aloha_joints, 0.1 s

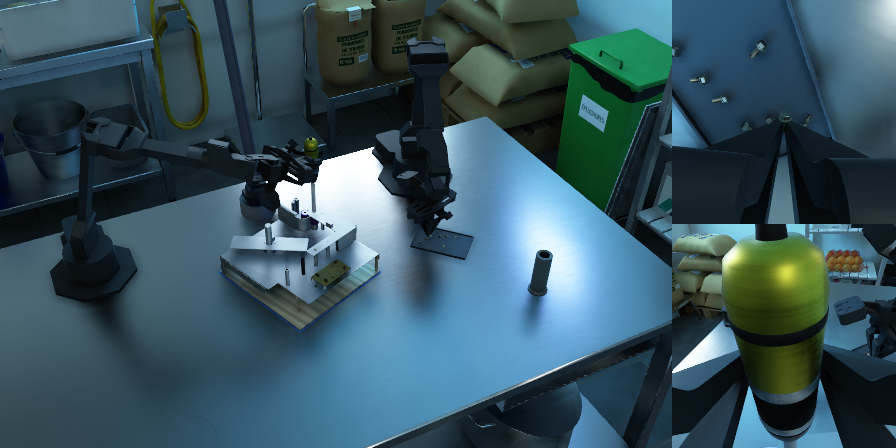R joints 60 15 87 74 47 92, 213 85 272, -30 89 -34, 95 32 1, 34. L joints 21 2 125 4 56 -143, 333 349 42, -7 -4 -100, 31 -95 2, 2. Camera 1635 -504 1308, -71 32 -63, 42 91 -1
[0.374, 0.031, 2.188, 0.075, 0.973, -2.502, 0.03, 1.051, 0.266, 1.510, 1.291, 0.822, 1.601, 0.52]

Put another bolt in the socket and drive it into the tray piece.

[0.374, 0.025, 2.194, 0.151, 1.019, -2.317, 0.00, 1.050, 0.266, 1.511, 1.292, 0.822, 1.601, 0.44]
